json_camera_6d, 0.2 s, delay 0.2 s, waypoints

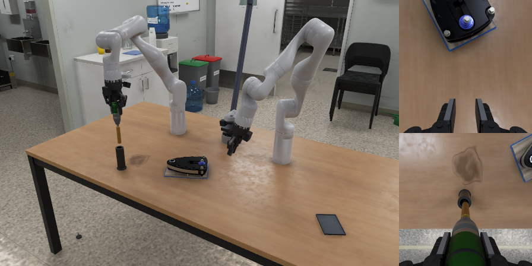R -382 -107 1521, 0 91 41, 84 23 -49, 35. L 146 73 1470, -24 80 55, 54 -36 76, 24. Camera 844, 0 -91 -42
{"right": {"position": [-0.382, -0.107, 1.521], "rotation": [0.540, -0.346, 0.767, 0.841, 0.227, -0.490], "gripper": 0.035}, "left": {"position": [0.146, 0.073, 1.470], "rotation": [-0.805, -0.483, 0.345, 0.542, -0.360, 0.759], "gripper": 0.024}}

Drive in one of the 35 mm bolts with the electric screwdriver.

{"right": {"position": [-0.314, -0.107, 1.505], "rotation": [0.541, -0.348, 0.766, 0.841, 0.223, -0.493], "gripper": 0.000}, "left": {"position": [0.191, 0.065, 1.435], "rotation": [-0.842, -0.234, 0.486, 0.540, -0.352, 0.765], "gripper": 0.024}}
